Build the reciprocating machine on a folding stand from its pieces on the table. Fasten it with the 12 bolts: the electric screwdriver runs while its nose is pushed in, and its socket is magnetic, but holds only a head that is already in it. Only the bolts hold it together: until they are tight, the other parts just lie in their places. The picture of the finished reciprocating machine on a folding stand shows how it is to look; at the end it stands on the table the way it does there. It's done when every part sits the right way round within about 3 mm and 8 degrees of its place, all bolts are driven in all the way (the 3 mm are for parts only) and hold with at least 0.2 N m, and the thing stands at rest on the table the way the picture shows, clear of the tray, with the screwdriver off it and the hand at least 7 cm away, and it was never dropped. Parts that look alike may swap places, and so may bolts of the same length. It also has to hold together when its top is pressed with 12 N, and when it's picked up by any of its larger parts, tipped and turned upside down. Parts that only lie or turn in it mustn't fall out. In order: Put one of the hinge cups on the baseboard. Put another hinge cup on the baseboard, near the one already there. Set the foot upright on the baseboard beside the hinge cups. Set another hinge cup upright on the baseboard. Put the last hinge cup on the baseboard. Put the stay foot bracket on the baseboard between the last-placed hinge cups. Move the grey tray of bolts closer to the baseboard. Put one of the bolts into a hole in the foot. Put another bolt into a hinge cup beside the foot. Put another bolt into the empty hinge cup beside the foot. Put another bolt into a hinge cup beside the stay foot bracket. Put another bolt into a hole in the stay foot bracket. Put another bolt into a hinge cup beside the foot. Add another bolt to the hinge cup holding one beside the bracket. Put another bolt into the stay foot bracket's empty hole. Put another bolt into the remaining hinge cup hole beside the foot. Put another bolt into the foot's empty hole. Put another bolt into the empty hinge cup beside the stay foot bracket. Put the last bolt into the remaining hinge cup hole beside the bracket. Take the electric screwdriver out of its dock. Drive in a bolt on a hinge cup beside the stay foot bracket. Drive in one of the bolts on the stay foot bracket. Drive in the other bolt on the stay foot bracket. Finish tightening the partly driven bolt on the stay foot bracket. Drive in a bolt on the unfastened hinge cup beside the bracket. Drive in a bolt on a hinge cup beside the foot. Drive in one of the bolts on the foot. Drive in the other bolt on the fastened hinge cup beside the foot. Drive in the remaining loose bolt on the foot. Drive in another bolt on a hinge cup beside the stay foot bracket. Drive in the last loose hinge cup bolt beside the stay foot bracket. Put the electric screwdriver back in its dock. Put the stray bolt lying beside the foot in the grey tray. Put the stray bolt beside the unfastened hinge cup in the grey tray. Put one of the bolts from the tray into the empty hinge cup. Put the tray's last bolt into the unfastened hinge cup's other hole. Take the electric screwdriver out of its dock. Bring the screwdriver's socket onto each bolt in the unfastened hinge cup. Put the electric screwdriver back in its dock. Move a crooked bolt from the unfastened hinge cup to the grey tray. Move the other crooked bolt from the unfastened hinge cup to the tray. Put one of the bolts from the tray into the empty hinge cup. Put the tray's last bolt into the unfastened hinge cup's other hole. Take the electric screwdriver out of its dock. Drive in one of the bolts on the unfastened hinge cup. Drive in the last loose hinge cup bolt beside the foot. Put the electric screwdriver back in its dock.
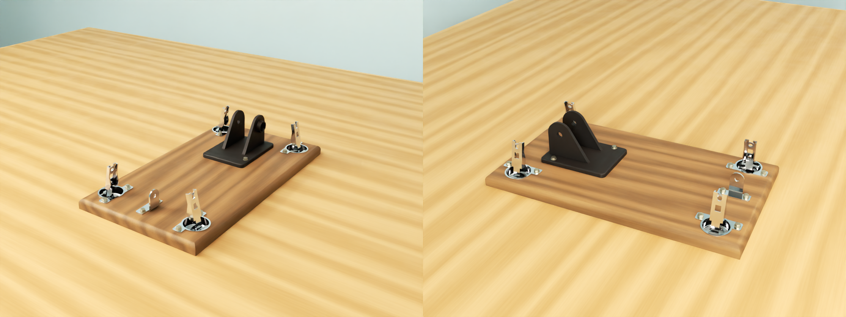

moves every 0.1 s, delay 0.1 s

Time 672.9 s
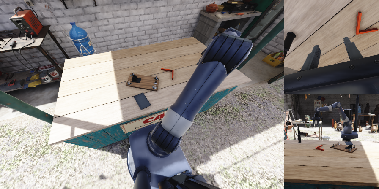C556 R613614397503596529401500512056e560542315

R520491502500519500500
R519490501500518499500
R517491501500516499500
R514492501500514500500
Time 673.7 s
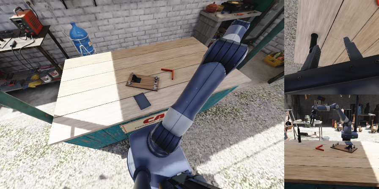C556 R628607399516596524416500555056e565547319

hold
hold
hold
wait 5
B500494500
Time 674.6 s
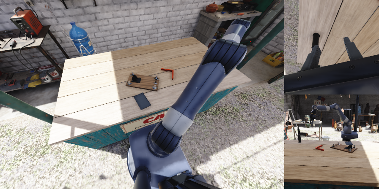C556 R628607399517596524418500558056e565548320

B500482500
B499468500
B499456500
B499447500
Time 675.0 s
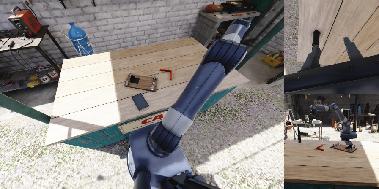C555 R632609398517596524418500557056e570550319

B499441499
B499441499
R500499499 B499442500
B499450500
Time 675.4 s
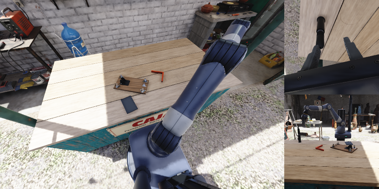C556 R631609400516596524418500557056e568550320

B499458500
B499470500
B499484500
hold
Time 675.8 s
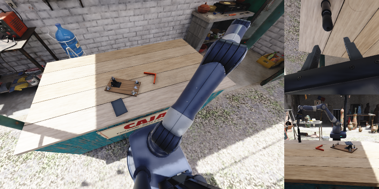C556 R631607399517596523419500559056e566547320

hold
hold
hold
hold
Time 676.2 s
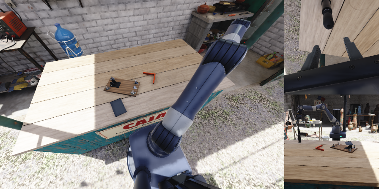C555 R624607397517596523419500558056e560548318

hold
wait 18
R499501499
R498506500
R497511501
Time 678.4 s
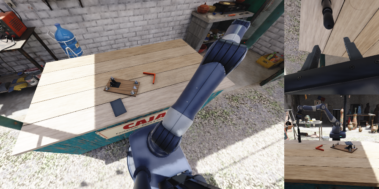C555 R624608397517596524419500558056e560548318

R497516501
R498518500
R498516499
R499511499
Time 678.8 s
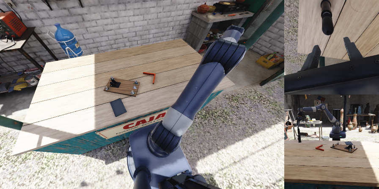C555 R623615398517596523419500558056e560548318

R499505500
hold
hold
R500499499
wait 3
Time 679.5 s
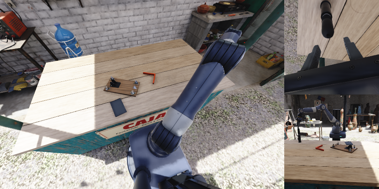C555 R623617398517596523419500558056e560549319

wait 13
R500508499500499500495
R501524498
R501533498
R501531498
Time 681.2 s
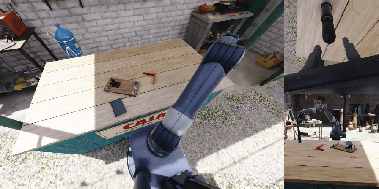C555 R623624397516596523418500557051e561549319

R500528498
R499524499
R499520500
R499516500
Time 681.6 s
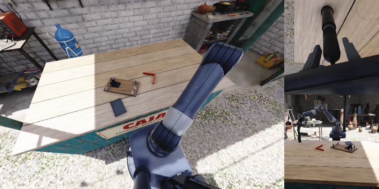C555 R623636397516596524418500557051e563552321

R499512499
R500508499
R500504499
hold
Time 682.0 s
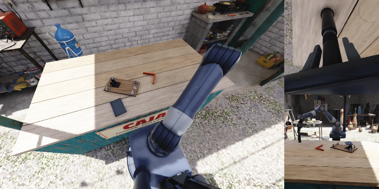C555 R624641397516596523418500557051e564554322

hold
R499499499500500500460
R499499499500500500460
R500499500500500500460
R500500500500500500460
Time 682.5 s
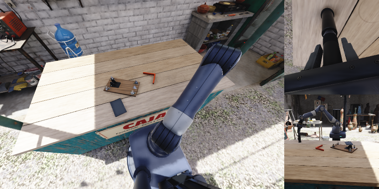C555 R623641397516596523418500557041e564554322

hold
hold
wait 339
R500500499500500500514
R500500499500500500509
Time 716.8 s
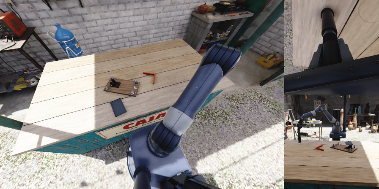C555 R624641397516596523418500557033e564554322

hold
R499499500
hold
R499499499498500501500
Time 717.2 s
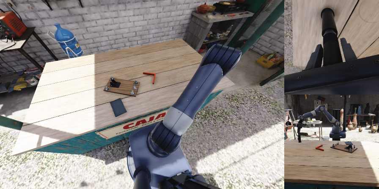C555 R624642397516596523418500557042e564554322

R499500498496500503500
R498500498494500504500
R498500498493500505500
R498500498495500504500
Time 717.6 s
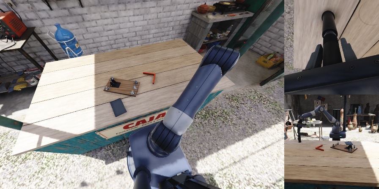C555 R623642397512598518418500557042e565556324

R499500498497500502500
hold
R500499499499500500500
R500499499499500500460
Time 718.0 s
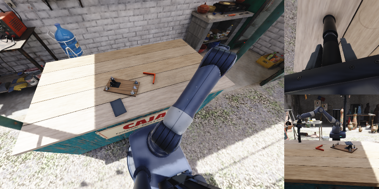C555 R623642396509599513418500557042e566559326

R499499499500500500460
R499499499500500500463
hold
hold
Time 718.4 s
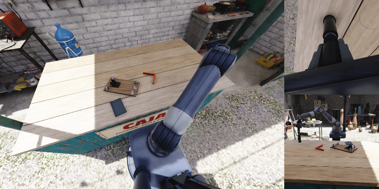C555 R623642396509599512418500557033e567559326

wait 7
R500496499
R500489499e500490500
R499481499e500481500
R499475500e500475500
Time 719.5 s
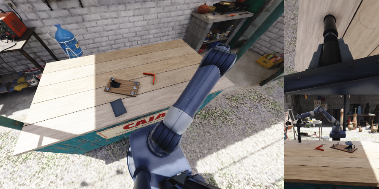C556 R626640398508599512418500557033e570560328

R499471500e500472500
R500466499e500467500
R499465499e501464500
R499465499e502461502
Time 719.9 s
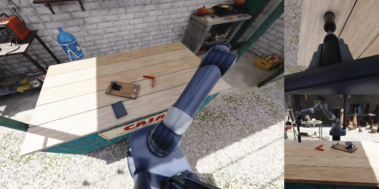C555 R629637400509599512418500557033e573558329

R500467500e502460503
R500469500e503459504
R500475499e504461504
R500480499e504464505
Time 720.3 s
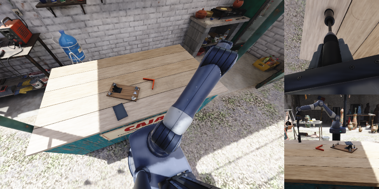C555 R631631403509599513417500556033e575555330

R500486500e504471505
R499493500e504479505
Re503487503
hold
